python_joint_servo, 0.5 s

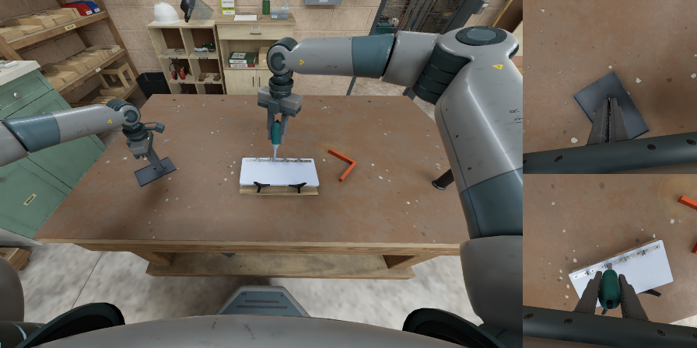R joints 103 18 -102 86 -77 82 -84, 649 -42 166, 0 1 -100, -49 -87 -1, 32. L joints 87 57 -101 88 -91 76 -42, 629 446 15, 0 0 -100, -96 -29 0, 4. Torso joints 619. Base. Camera 132 3 580, 64 1 -77, 2 -100 0
right.servo_j([1.794, 0.308, -1.779, 1.499, -1.352, 1.439, -1.470])
right.gripper.move(0.032)
left.servo_j([1.526, 0.997, -1.770, 1.528, -1.590, 1.334, -0.737])
left.gripper.move(0.004)
torso.move(0.619)
base.move(0.000, 0.000, 0.000)

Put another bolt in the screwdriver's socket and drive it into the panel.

right.servo_j([1.786, 0.309, -1.782, 1.499, -1.358, 1.432, -1.471])
right.gripper.move(0.000)
left.servo_j([1.527, 0.993, -1.769, 1.527, -1.589, 1.336, -0.734])
left.gripper.move(0.007)
